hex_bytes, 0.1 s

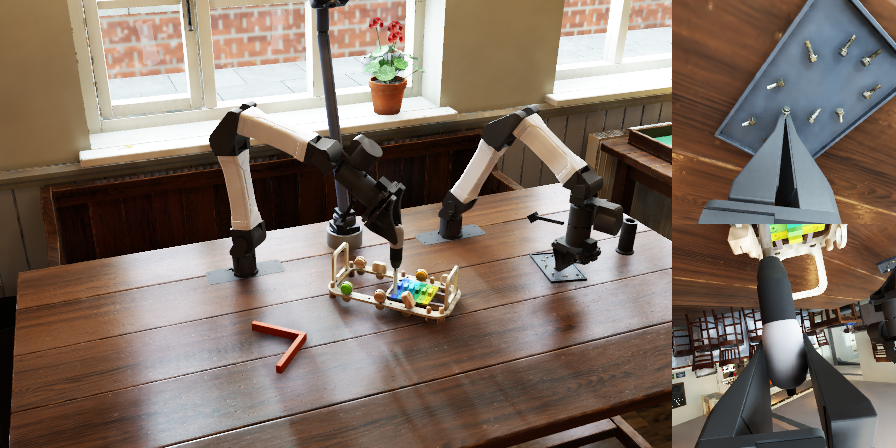R 131 766 1495, 75 57 -33, 41 0 91, 34. L 568 937 1653, 0 100 0, 83 0 55, 1. Camera 952, 0 44 90, 100 1 0

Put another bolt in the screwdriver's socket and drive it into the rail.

8078007FF800800800ADC800800800800800800FFF
